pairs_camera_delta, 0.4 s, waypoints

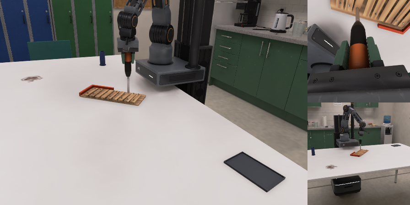R -126 -206 1123, -6 84 54, -98 6 -20, 33. Base. Camera 469, 3 -91 -41

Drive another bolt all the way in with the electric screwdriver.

position x=-3 y=+0 z=+1 rotation rx=+0.1 ry=-0.1 rz=+0.2 grip=-33 | base forward=+0 left=+0 turn_left=+0.0
